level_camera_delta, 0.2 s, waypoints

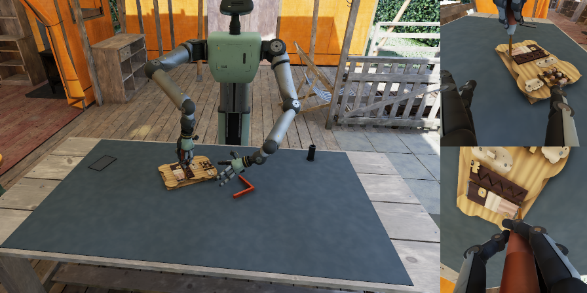R -200 840 1249, -17 99 -2, 81 12 -58, 25, tips 0 -12 143, 23 -10 142, 0 30 148, -23 -3 144. L -9 903 1244, -90 42 9, 10 0 100, 126, tips 0 76 145, 23 -102 130, 0 -74 147, -23 -102 129. Base. Camera 987, 0 52 86, 100 0 0

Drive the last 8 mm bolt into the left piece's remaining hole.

R495500505498500497485t500523486i500499499m500468489r500495498 L499500501t500500500i500499498 B500500500
